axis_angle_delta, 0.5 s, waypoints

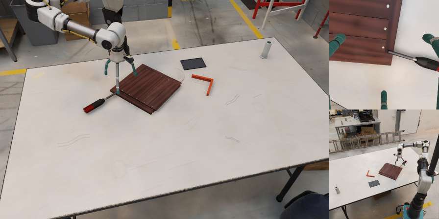R 321 -529 860, -6 -2 -100, -62 -79 5, 175, tips 0 -95 200, 82 47 200, -82 47 200. Base. Camera 903 -1390 1783, -23 61 -76, 93 36 1

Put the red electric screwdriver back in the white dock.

position: -2.8 -4.7 0.8; rotation: -0.04 -0.05 -1.00 27.0; gripper: 10.1; thumb: 0.0 3.7 0.4; index: -4.4 -2.5 0.4; middle: 4.4 -2.5 0.4
base: 0.0 0.0 0.0
